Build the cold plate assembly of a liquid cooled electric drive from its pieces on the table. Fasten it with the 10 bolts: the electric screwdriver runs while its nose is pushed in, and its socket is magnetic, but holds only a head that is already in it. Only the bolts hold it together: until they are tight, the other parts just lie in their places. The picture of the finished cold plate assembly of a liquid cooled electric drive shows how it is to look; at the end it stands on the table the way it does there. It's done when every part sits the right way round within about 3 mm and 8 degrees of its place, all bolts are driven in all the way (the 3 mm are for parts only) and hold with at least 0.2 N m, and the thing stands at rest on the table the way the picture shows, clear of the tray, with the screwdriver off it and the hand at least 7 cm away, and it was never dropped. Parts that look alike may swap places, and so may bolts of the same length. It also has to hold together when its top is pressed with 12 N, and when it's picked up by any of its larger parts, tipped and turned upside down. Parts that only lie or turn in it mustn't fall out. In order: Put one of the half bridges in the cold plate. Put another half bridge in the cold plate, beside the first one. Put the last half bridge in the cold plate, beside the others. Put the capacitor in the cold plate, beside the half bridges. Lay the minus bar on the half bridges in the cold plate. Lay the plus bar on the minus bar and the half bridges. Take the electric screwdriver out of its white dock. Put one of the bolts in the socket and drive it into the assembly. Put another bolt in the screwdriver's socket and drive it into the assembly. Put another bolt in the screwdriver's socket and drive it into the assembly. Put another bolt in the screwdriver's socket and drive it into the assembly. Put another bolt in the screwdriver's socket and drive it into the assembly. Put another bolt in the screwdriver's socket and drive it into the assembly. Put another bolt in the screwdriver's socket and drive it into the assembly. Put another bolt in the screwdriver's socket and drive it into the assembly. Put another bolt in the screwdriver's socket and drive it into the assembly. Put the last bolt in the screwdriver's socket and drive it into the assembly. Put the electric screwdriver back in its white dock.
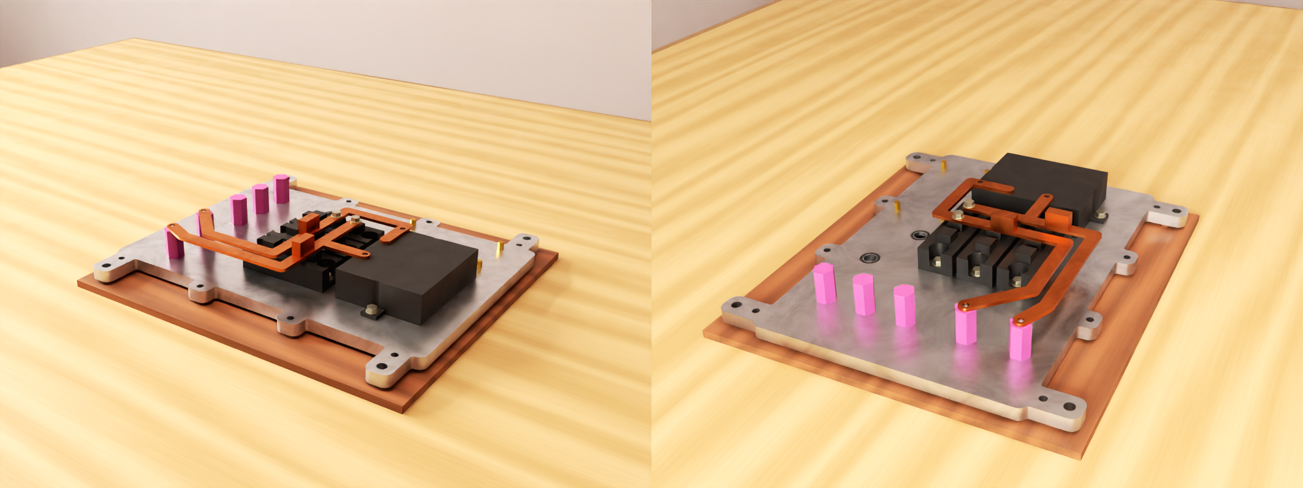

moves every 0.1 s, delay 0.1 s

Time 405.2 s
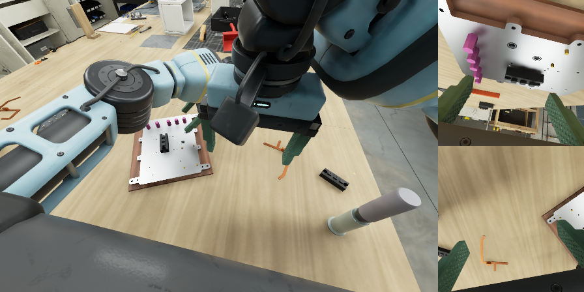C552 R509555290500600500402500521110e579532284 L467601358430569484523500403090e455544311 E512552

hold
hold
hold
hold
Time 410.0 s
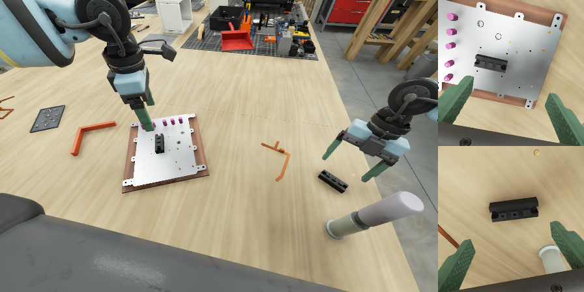C552 R587606308482597482569500428095e627538249 L453573333500600501523500403090e385521296 E512552

R502516497 L500501500
R501507499
hold
R500500500500500500500
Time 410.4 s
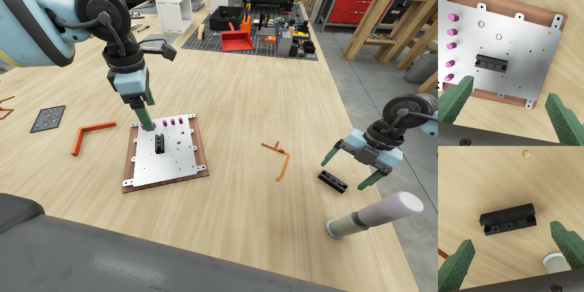C552 R587609308481597482569500427095e627540248 L453573333500600500523500403090e385521296 E512552

hold
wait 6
R500506500
R499514500
R499519499
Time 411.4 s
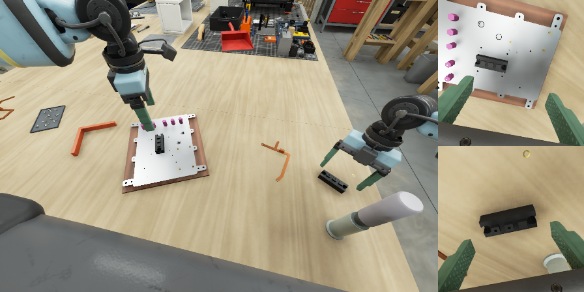C552 R587613308481597482569500427095e627541249 L453573333500600500523500403090e385521296 E512552

R498520499
R498516500
R499510500
R500506500
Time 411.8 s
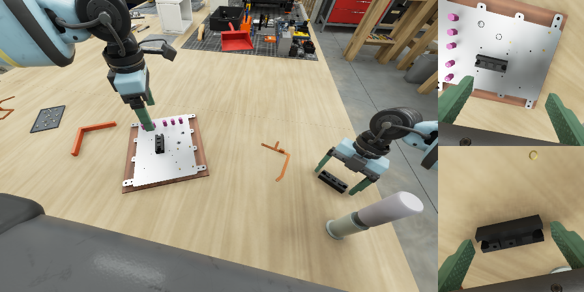C552 R586619307481597482569500427095e626544250 L453573333500600500523500403090e385521296 E512552

R500504500
R500503500
hold
hold
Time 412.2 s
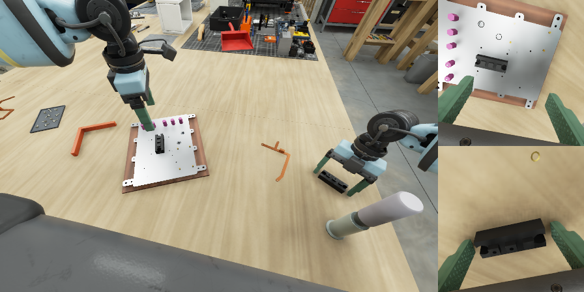C552 R587620307481597482569500427095e626545250 L453573333500600500523500403090e385521296 E512552

R500499500500501500473
hold
R500500500
hold
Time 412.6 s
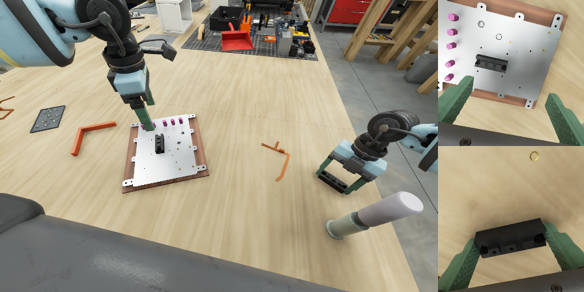C552 R587620307481597482568500427077e626544250 L453573333500600500523500403090e385521296 E512552

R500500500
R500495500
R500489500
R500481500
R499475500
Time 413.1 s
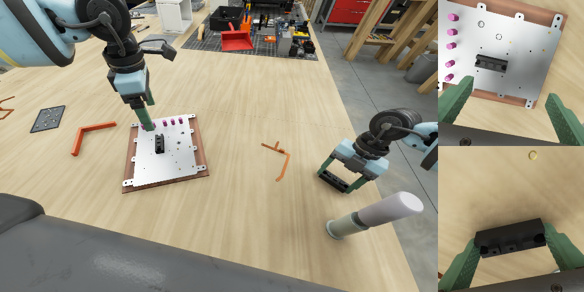C552 R587615307481597483568500427077e627543249 L453573333500600500523500403090e385521296 E512552

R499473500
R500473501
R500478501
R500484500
